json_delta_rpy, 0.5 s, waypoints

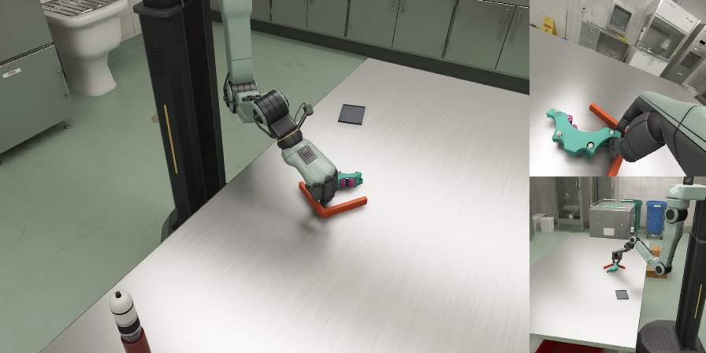R 470 -293 792, 16 15 -98, 86 -50 6, 0, tips 20 47 147, 22 64 149, 9 53 78, -14 51 69. Base. Camera 694 -1130 1542, -33 71 -63, 91 41 -1

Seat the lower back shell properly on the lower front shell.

{"arm": {"position": {"x": -0.2, "y": 0.1, "z": -2.7}, "rotation": {"roll": 2.0, "pitch": 2.7, "yaw": -0.5}, "thumb": {"thumb_x": 0.9, "thumb_y": 3.1, "thumb_z": 0.0}, "index": {"index_x": 1.0, "index_y": -2.7, "index_z": -1.0}, "middle": {"middle_x": 0.0, "middle_y": 0.0, "middle_z": -0.1}, "ring": {"ring_x": 0.0, "ring_y": 0.1, "ring_z": 0.0}}}
